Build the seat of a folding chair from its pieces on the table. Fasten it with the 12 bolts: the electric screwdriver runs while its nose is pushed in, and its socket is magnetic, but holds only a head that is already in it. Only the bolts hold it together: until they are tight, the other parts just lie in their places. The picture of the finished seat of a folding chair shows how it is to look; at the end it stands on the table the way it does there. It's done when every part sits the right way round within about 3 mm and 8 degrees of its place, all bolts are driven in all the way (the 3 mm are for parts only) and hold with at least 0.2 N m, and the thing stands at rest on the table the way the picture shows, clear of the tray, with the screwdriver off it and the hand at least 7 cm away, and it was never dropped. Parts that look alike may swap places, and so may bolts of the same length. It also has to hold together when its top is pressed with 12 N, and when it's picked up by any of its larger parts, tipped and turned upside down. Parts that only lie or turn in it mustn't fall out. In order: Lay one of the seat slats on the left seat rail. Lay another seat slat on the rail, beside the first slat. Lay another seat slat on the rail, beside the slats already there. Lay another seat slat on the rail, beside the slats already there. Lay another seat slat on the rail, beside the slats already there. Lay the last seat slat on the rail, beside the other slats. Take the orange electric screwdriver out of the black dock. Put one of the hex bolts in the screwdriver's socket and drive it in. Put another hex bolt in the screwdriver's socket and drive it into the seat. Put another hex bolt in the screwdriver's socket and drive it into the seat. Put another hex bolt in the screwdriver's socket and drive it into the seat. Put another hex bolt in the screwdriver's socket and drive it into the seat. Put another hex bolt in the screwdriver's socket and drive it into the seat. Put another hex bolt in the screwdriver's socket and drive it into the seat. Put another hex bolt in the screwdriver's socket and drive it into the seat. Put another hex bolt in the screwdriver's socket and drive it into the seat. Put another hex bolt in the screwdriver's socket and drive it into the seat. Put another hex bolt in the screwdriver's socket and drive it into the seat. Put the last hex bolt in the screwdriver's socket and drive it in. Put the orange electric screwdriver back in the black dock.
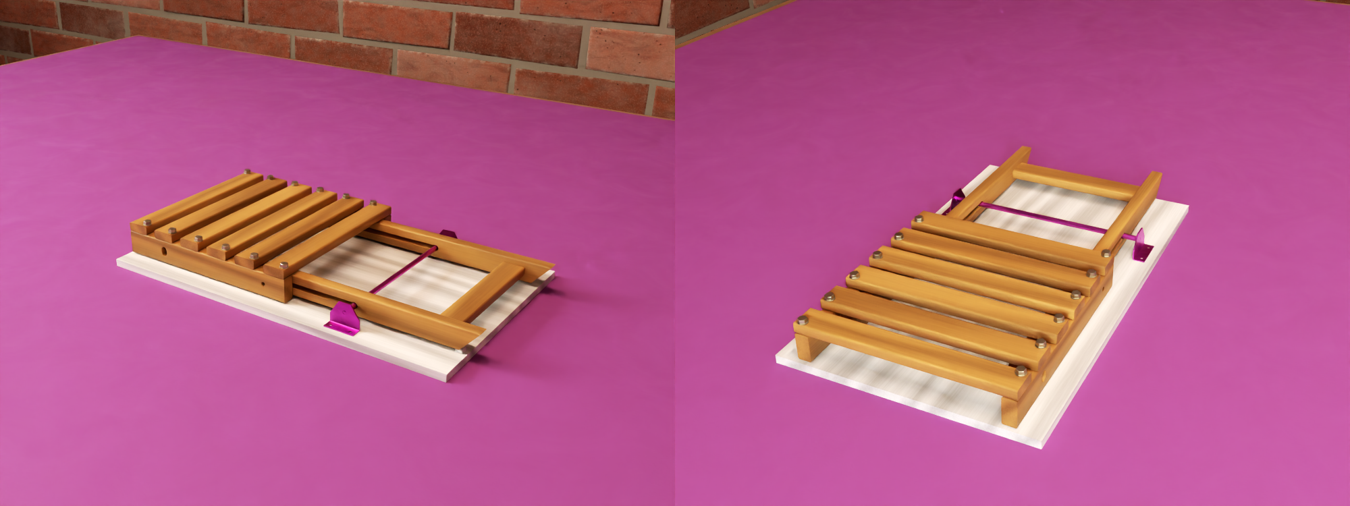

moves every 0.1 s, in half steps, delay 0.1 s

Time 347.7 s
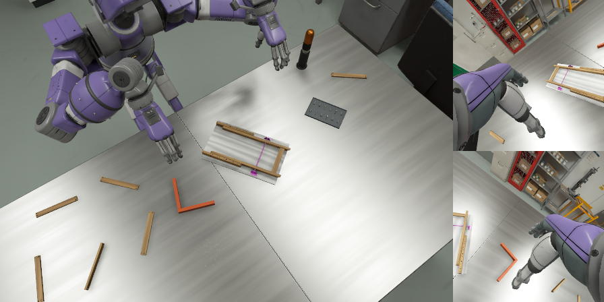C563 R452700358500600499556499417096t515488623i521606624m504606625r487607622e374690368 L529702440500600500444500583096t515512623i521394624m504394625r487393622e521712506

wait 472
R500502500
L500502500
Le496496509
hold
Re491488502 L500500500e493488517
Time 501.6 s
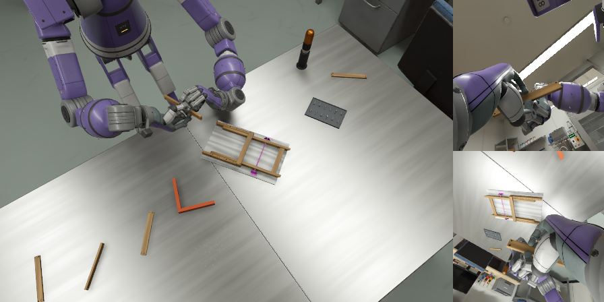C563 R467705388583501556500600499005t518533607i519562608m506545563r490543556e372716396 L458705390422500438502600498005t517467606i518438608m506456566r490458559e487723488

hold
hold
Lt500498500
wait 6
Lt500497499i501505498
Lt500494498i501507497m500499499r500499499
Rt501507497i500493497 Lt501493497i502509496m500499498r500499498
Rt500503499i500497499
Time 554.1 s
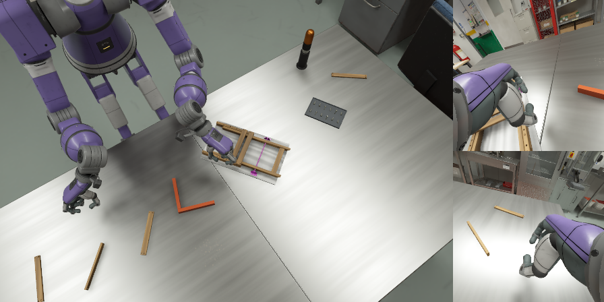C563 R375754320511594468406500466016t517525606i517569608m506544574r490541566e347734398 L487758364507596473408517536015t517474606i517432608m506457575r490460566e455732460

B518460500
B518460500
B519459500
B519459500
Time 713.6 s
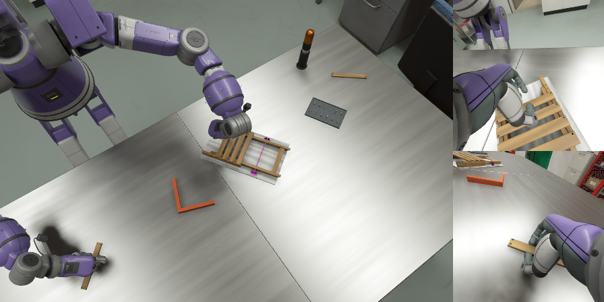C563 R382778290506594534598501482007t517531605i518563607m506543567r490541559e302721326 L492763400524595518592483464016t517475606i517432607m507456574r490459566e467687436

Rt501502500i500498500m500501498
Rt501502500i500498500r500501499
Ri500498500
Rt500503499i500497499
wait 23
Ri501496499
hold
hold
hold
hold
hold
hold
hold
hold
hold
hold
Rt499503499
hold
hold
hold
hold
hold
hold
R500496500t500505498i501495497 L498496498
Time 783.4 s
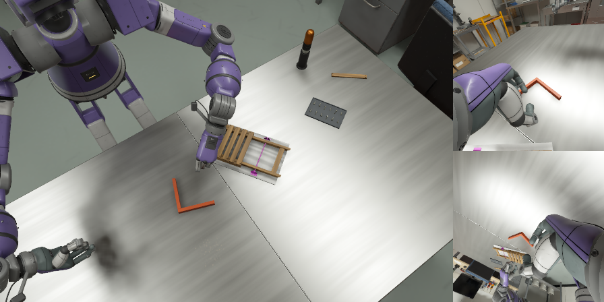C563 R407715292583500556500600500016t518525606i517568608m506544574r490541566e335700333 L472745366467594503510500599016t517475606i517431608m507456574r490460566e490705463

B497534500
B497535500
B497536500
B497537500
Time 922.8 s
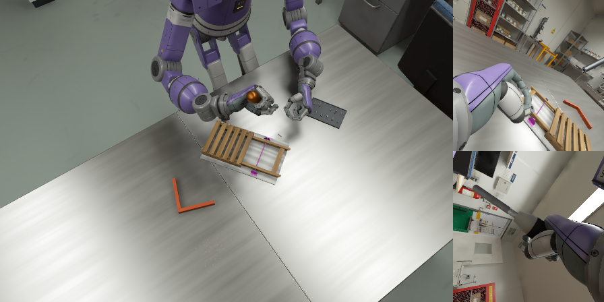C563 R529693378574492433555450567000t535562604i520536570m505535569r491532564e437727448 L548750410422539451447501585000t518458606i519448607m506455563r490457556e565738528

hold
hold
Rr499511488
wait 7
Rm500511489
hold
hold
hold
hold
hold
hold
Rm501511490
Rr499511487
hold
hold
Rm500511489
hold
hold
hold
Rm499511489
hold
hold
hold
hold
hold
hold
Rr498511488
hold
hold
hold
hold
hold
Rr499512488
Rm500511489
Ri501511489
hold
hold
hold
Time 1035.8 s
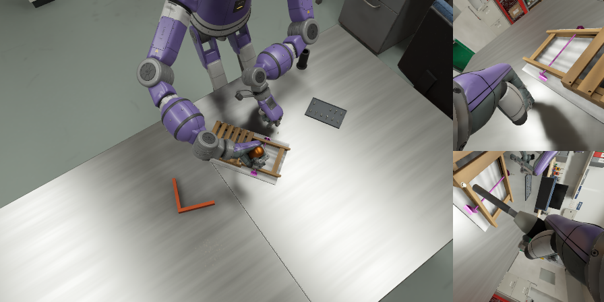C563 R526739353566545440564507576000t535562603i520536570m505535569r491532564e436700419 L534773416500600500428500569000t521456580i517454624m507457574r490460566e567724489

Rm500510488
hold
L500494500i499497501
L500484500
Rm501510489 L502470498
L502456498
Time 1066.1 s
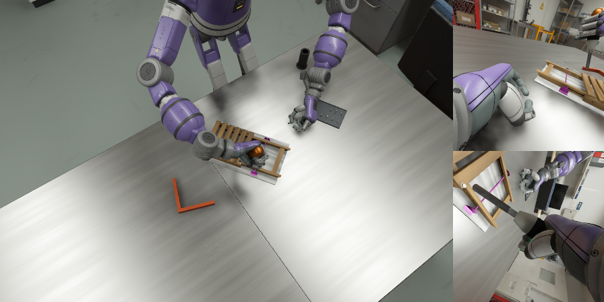C563 R525739353566545440564507576000t535562603i520536570m506535569r491532564e437700419 L557775415430565469463505593003t517466607i518440607m506457574r490461565e605712514

L498494502502500502500
L500484502503500494500r500498502
Rm500510489 L502476500507500483500r500499500
L502478500513502464500r500501499
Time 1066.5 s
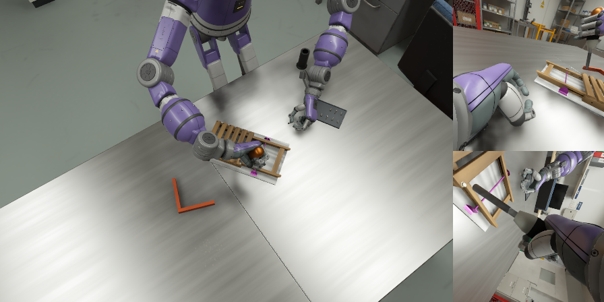C563 R526739353567545440564507576000t535562603i520536570m506535569r491532564e436700419 L557772415434569471463504593003t517466607i518440607m507457574r490459568e606711515

L502488502518502448500r500501498
L502494502520500439500r500501499e503480462
L504496503522500437500
L504498501522500439500
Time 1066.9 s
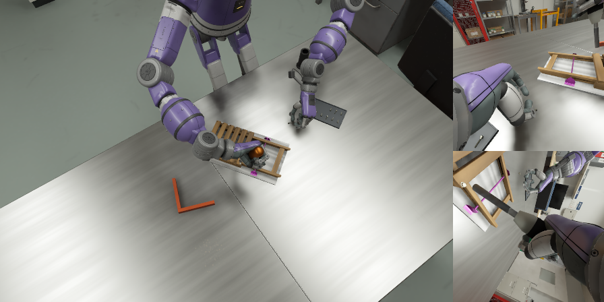C563 R526739353566545440564507576000t535562603i520536570m506535569r491532564e436701419 L559771416472595484466506594003t517466607i518440607m507457574r490460566e607707508

Rm499510489 L502500500521500441500
L500500500514500456500
Ri501510488 L500498500509500475500
L500500500504500489500
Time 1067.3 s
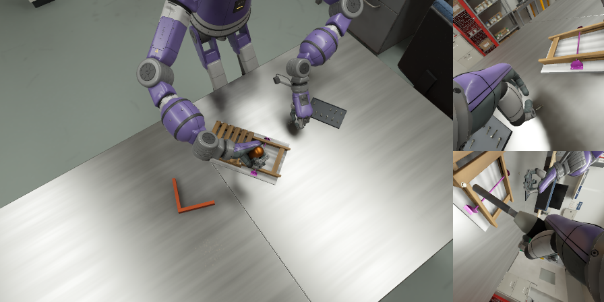C563 R525739353566545440564507576000t535562603i520536570m505535569r491532564e436700419 L561772416497600492468507594003t517466607i518440607m507457574r490460566e603706499

hold
hold
hold
Rm500510489
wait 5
Rm501510489
hold
Ri502510487
hold
hold
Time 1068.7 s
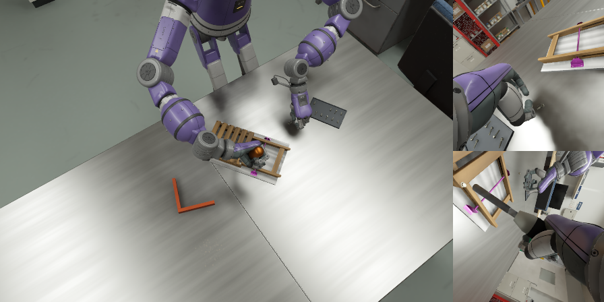C563 R526739353566545440564507576000t535562603i520536570m506535569r491532564e436700419 L561772416499600493468507595003t517466607i518440607m507457574r490460566e603706498

hold
hold
hold
Rm499510489
hold
hold
hold
Ri501510487
hold
hold
hold
hold
hold
Rm500511489
hold
hold
hold
hold
hold
Rm501510489
hold
hold
Rr499511486
hold
hold
Rm500510489
Rr499511487
hold
hold
Rm499510489
hold
hold
hold
hold
hold
hold
Rm500510489
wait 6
Rm501510489
hold
hold
hold
Rr498511488
Rm500510489
hold
hold
hold
hold
hold
Rr499511487
Rm499510489
hold
hold
hold
hold
Rm500510489
hold
hold
Rr500512488
hold
hold
Rr499511487
hold
Rm501510489
hold
hold
hold
hold
hold
Rm500510489
Rr498511487
hold
hold
Rm499510488
hold
hold
hold
Rm500510489r499511487
hold
hold
L500500502
L499502506
L498506512500502500500
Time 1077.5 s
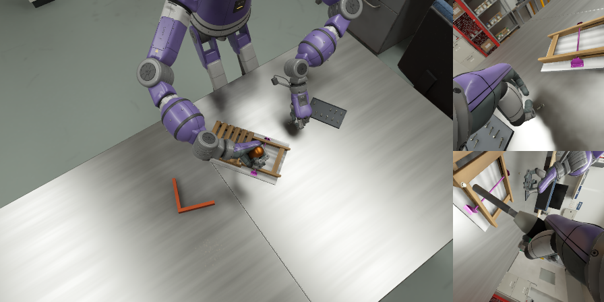C563 R526739353566545440564507576000t535562603i520536570m505535569r491532564e436700419 L561772417499600493468507595003t517466607i518440607m507457574r490460566e603706498

L497508516
L497508518500504502500
Ri501510488 L497506516
L498504512
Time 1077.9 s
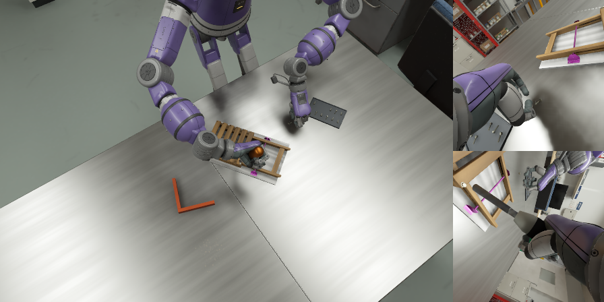C563 R526739353566545440564507576000t535562603i520536570m505535569r491532564e436700419 L560773420498600492470507595003t517466607i518440607m507457574r490460566e604707501

hold
Rm501510489
Rr500511487
hold
hold
hold
Rr499511487
Rm500510489
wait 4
Rm499510489
Rr498511487
Ri501510487
hold
hold
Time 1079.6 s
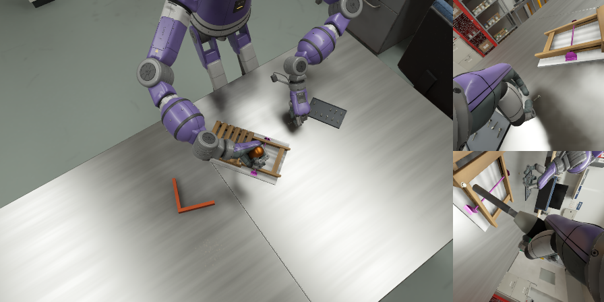C563 R526739353566545440564507576000t535562603i520536570m505535569r491532564e436700419 L560774421498600492470507595003t517466607i518440607m507457574r490460566e604707501

hold
Rr499511487
hold
Rm500510489
hold
hold
hold
Ri502510487m501511489
hold
hold
Rr499511487
hold
hold
hold
Rm500510489
hold
hold
hold
Rm499510489
Ri501510487
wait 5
Rm500510489
hold
L498502500
L494504499
L492506499
L492506499
L492508499500500498500e494498491
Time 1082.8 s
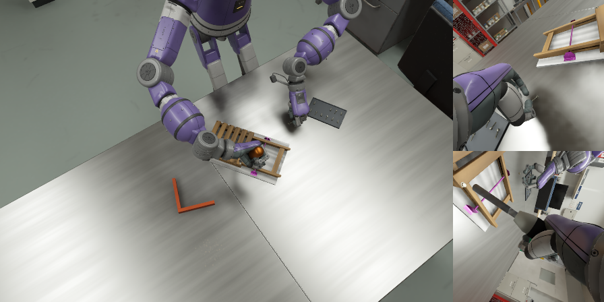C563 R526739353566545440564507576000t535562603i520536570m505535569r491532564e436700419 L558775420498600492470507595003t517466607i518440607m507457574r490460566e603708501

Rm501510489 L490510498
L493508497
L496512501
L502512500
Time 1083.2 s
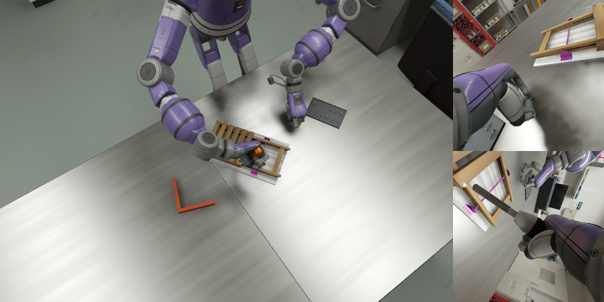C563 R525739353566545440564506576000t535562603i520536570m506535569r491532564e437700419 L557777420499600493470507595003t517466607i518440607m507457574r490460566e601708499

L502512502
Rm500510489 L502510500
Rr500511487 L500500500
Lt501501501
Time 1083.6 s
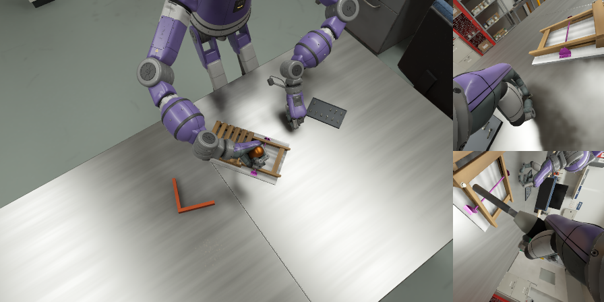C563 R525739353566545440564507576000t535562603i520536570m506535569r491532564e437700419 L557778420499600493470506595002t517465606i518440607m507457574r490460566e601709500

hold
Rr499511487
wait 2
Rm499510489
L502502500
L502504502
L500506502t500499500
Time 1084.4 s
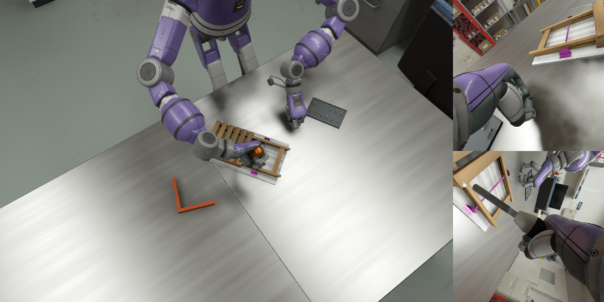C563 R526739353566545440564507576000t535562603i520536570m505535569r491532564e437700419 L557778420499600493470507595003t518466606i518440607m507457574r490460566e601709500

Lt500497499i501503499m500500499r500500498
Lt500495498i501505498m500500497r500500497
Rm500510489r498511487 Lt501495498i501505498r500500497
Lt500496499i500504499m500500497r500500497
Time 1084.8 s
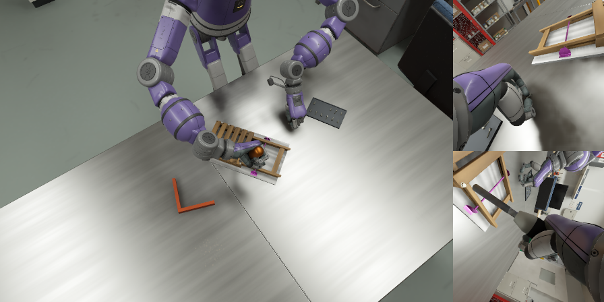C563 R526739353566545440564507576000t535562603i520536570m505535569r491532564e437700419 L557778420499600493470507595000t518462604i519443606m507457572r490460564e601709500

L500502500m500500497r500500497
L500502500m500500497r500500497
L500504500t500498500i500502500m500500497r500500497
Rr499511487 Lm500500497r500499497
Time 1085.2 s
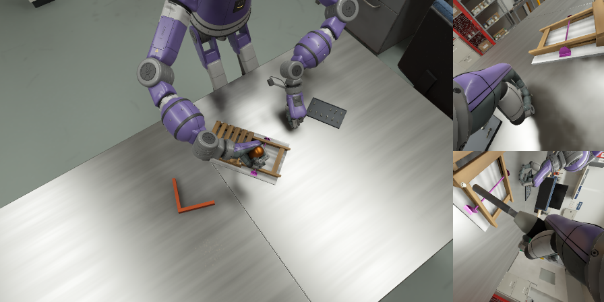C563 R526739353566545440564507576000t535562603i520536570m505535569r491532564e437700419 L557778420499600493470507595000t518460604i519445606m507457568r490460560e600709500

Lt500497499i500503499m500500497r500499497
L500506500m500500497
Lt500497500m500499498r500499498
Lm500499498
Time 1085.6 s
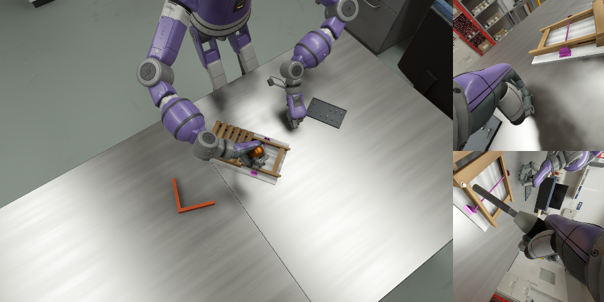C563 R526739353566545440564507576000t535562603i520536570m505535569r491532564e437700419 L557778420499600492470507595000t518459604i519446606m507457564r490459557e600709500

Lt500499501i500501501m500499500r500499500
Rm501510489 Li500501500m500500501r500500502
L502504502m500500503
Lr500500502
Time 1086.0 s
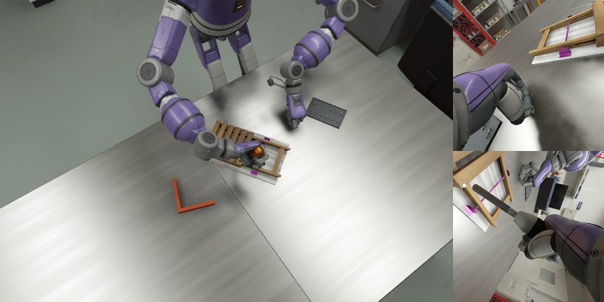C563 R526739353566545440564507576000t535562603i520536570m506535569r491532564e437700419 L557778420499600492470507595000t518459604i519446606m507456564r490458557e601709500

hold
Lt500498500i500502499
Lt501498500i501503499
Rm500510489 Lt501497499m500500499r500500499
Li501504498m500499498r500500498
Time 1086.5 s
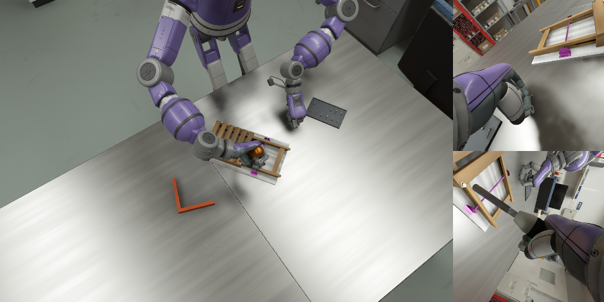C563 R526739353566545440564507576000t535562603i520536570m506535569r491532564e437700419 L557778420499600492470507595000t518459604i519446606m507456566r490458559e601709500

Lt500496499
Rr500511487 Lm500500498r500499498e408622597
L500500500
L515498509502498498500m500500499
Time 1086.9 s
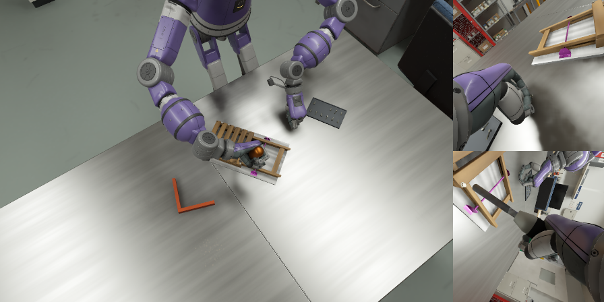C563 R526739353566545440564507576000t535562603i520536570m506535569r491532564e437700419 L555778419497600492472507596000t518459605i519446607m507455564r490457556e592722509

Rm499510489 L513484509t501497499
Rr499511487 L502472500t501499500i500503499m500500501r500501501
L500476500t501498499r500501502
L500486500t500497498i500504498
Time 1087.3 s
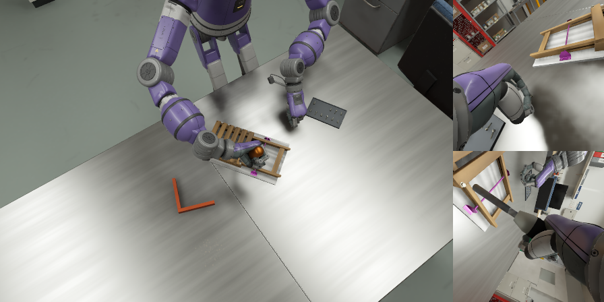C563 R526739353566545440564507576000t535562603i520536570m505535569r491532564e437700419 L557774420498600493471507595000t518459605i519446607m507455564r490457556e591724512

Lt501496498i501505498
Lr500499499
Lt501495498m500500499
Li501505497
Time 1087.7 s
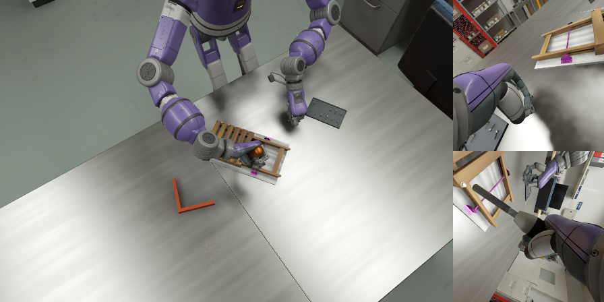C563 R526739353566545440564507576000t535562603i520536570m505535569r491532564e437700419 L557773420498600493471507595000t518459606i519446607m507455564r490457557e591723512

Rr498511487 Lt500495497r500500499
Rm500510489
hold
hold
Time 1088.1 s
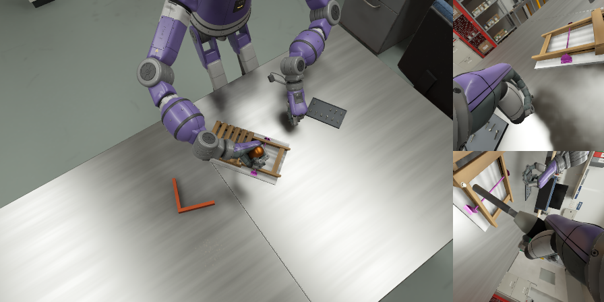C563 R526739353566545440564507576000t535562603i520536570m506535569r491532564e437700419 L557773420498600493471507595000t518459606i519446607m507455563r490457556e591723512

hold
hold
Rm501510488r499511487
hold
hold
hold
Rm500510489
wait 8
Rr500511487
hold
Rm499510489
hold
Rr499511487
hold
Ri501510488 Lt501495497
hold
hold
hold
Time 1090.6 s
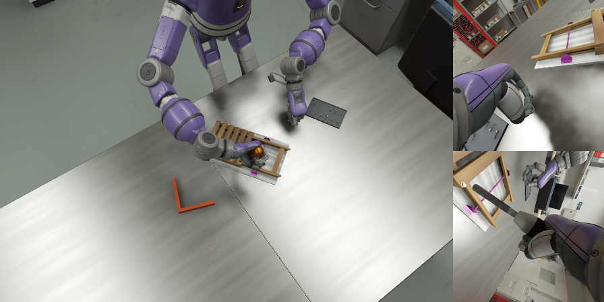C563 R526739353566545440564507576000t535562603i520536570m505535569r491532564e437700419 L557773420498600493471507595000t518459606i519446607m507455563r490457556e591723512

R500496500 L500494500
R500486500m500510489 L500484500
R500478500r498511487 L500470498500498500500
R498476500 L503456494500496500500
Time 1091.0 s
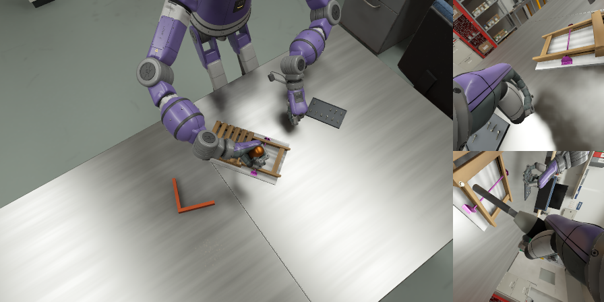C563 R526737353566545440564507576000t535562603i520536570m505535569r491532564e436699419 L557770420498600492470507595000t518459606i519446607m507455563r490457556e591723511

R498480500 L504446489498490498500
R500484500 L503440482495478493500
R500490500m501511489 L504442476490466490500e475504463
R500494502r499511487 L505448472484454487500
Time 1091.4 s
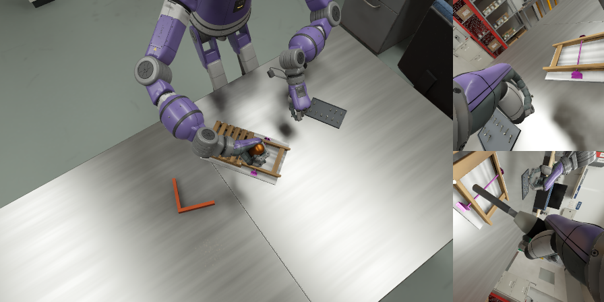C563 R526734352566545440564507576000t535562603i520536570m505535569r490532564e435698419 L558759416503599489457511590000t518459606i519446607m507455563r490457556e589723506

R501492506501502496500 L507450475476448485500
R505488515502504490500 L505448485468446486500
R507482526503506484500 L502448500459454488500e465514491
R509474536504508478500 L497446516450466495500
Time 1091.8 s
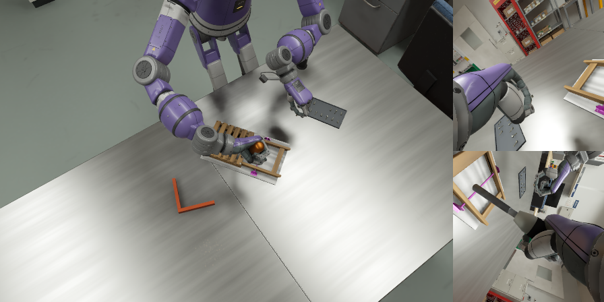C563 R527731355568541439567502575000t535562603i520536570m506535569r491532564e433699421 L560748413518594472431533565000t518459606i519446607m507455563r490457556e580726501

R510466543505508474500m500510489 L495450528447482502500
R514464545505510472500i502510487 L493460539445498512500
R514462543503510472500 L491472539447514522500e542506587
R516466544504510470500 L489486535452526529500
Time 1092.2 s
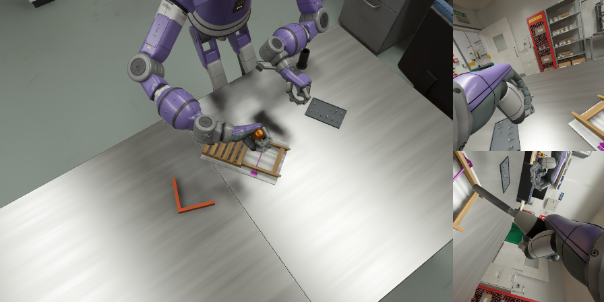C563 R529724364570529435570486570000t535562603i520536570m506535569r491532564e427703428 L558738418512579440425547546000t518459606i519446607m507455563r490457556e583729514

R516470544504510470500r499511487 L489498526460534537500
R516474544506512469500 L485512513469540543500
R516474544504512468500m499510489 L485526495477542548500e551470554
R516478544504512468500 L482542476486542552500
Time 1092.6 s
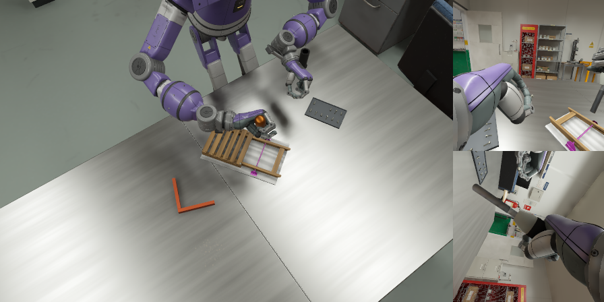C563 R533717374569513429571467563000t535562603i520536570m505535569r491532564e426712437 L553740419469559425426534558000t518459606i520447607m507455563r490457556e594725529

R518480544504510468500 L485550462492540551500
R518482542504510470500 L488548457499534547500
R517488540503510476500 L490542457503526537500
R518498534503508482500 L493530464503518527500
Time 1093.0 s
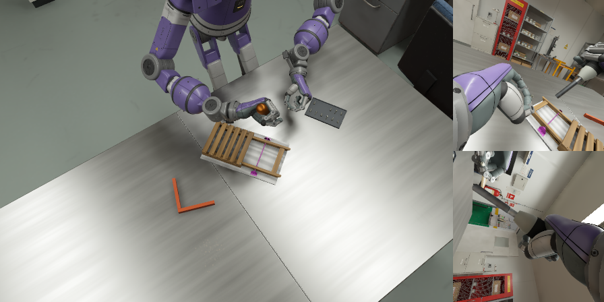C563 R536713381566503425567453557000t535562603i520536570m505535569r491532564e432725451 L550748412440545434432514572000t518459605i520447607m507455563r490457556e596723527

R518510526502504488500 L496522477503512517500i500504498
R519520518501502492500i501510487 L500510488
R516522511m500510489 L501504496
R515518509
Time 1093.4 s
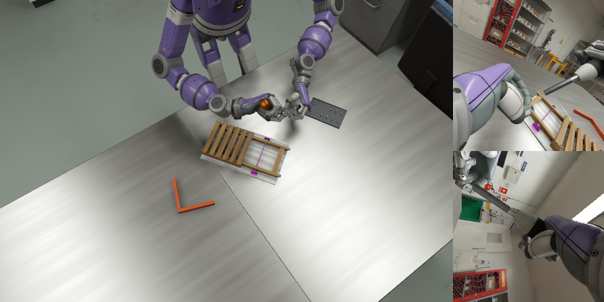C563 R540717385564499423566449555000t535562603i520536570m505535569r491532564e438730458 L549751409433541438435508576000t518459606i519447607m507455563r490457556e596723524

R509510506
R503506505
L500498500
hold
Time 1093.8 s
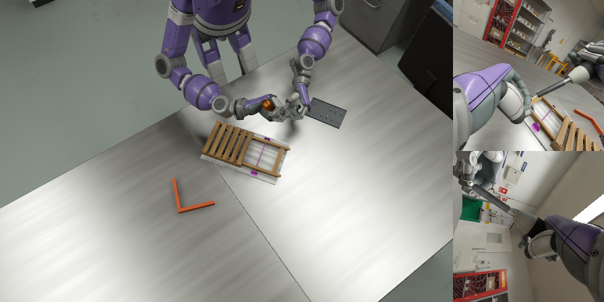C563 R541718386564499423565449555000t535562603i520536570m505535569r491532564e440731458 L549751409433541438435508576000t518459606i519447607m507455563r490457556e596723524

L500500500
hold
Rm501510489
hold
hold
Ri501510488
hold
Rm500510489
Rr500511487
hold
hold
Rr499511487
hold
Rm499510489
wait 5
R502498500
R508498500502496502500
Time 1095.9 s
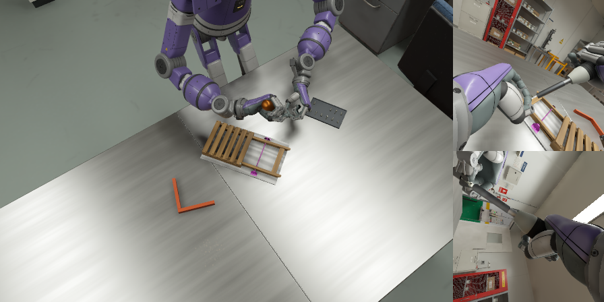C563 R541718386564499423565449555000t535562603i520536570m505535569r491532564e439731458 L549751409433541438435508576000t518459606i519447607m507455563r490457556e596723524

R516498499504494503500m500510489
R513500498r498511487 Lt501494496
R508504501502498502500
R504506503
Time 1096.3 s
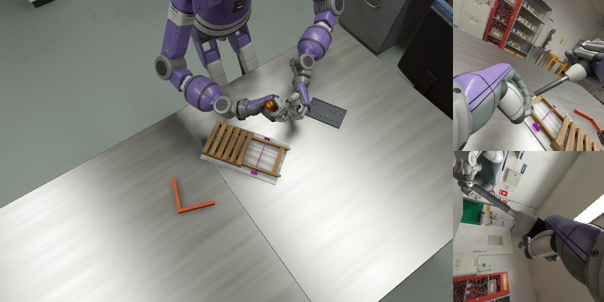C563 R543719386566500425565449557000t535562603i520536570m505535569r491532564e440730456 L549751409433541438435508576000t518459605i519447607m507455563r490457556e596723524

R504506503502502502500
R500506500507510505500r499511487
R496506497513518509500
R494506499 L500498502
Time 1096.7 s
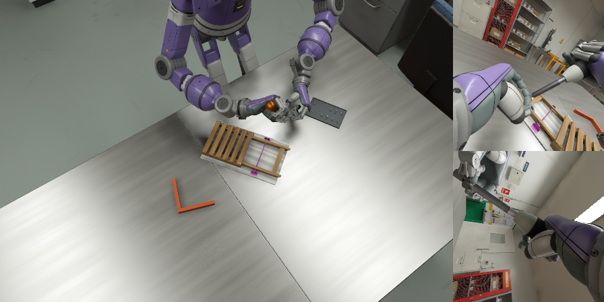C563 R543720385560506420571449549000t535562603i520536570m505535569r491532564e439730457 L549751409433541438435508576000t518459605i519447607m507455563r490457556e596723524

R498502502502500500500
R505498505493484495500m501510489
R509494508488474490500 Lt500494496
R509494508488474490500
